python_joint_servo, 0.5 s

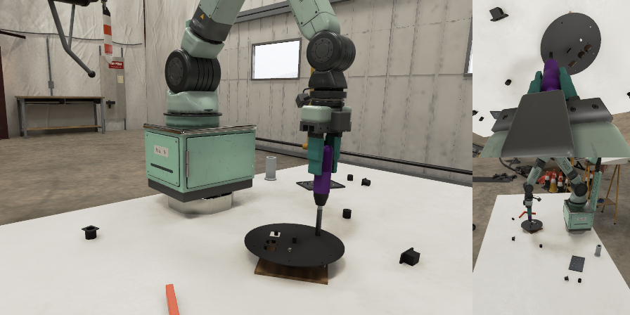R joints -3 32 3 119 -4 29 17, 412 7 945, 0 -1 -100, -14 -99 1, 34. Camera 806 -572 1091, -74 65 -19, 66 75 2
arm.servo_j([-0.056, 0.550, 0.046, 2.083, -0.061, 0.513, 0.288])
arm.gripper.move(0.034)

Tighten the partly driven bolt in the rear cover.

arm.servo_j([-0.056, 0.557, 0.047, 2.088, -0.060, 0.496, 0.288])
arm.gripper.move(0.024)
